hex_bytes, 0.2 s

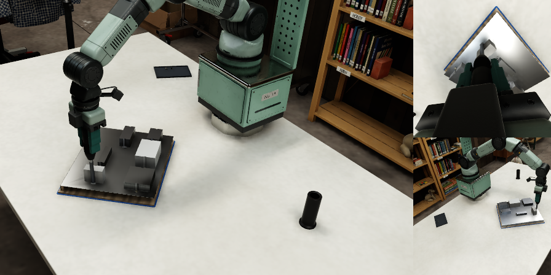R -261 764 1042, 0 100 0, -73 0 69, 33. Camera 1687, 4 57 82, 100 -7 0

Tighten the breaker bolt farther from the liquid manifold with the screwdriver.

801801810800800800FFF
